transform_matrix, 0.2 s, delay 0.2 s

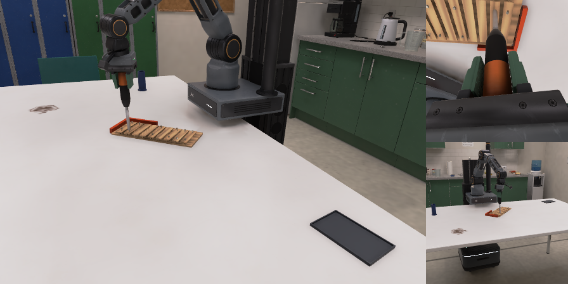R 502 104 190, -10 -8 -99, 87 -50 -5, 33. Base. Camera 726 1208 469, -42 -81 -41, -89 45 3
matrix: 0.491 0.866 -0.098 0.502 0.864 -0.498 -0.075 0.104 -0.114 -0.048 -0.992 0.190; gripper: 0.033
base: 0.000 0.000 0.000

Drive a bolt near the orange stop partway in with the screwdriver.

matrix: 0.494 0.866 -0.078 0.499 0.859 -0.500 -0.112 0.111 -0.136 -0.012 -0.991 0.191; gripper: 0.000
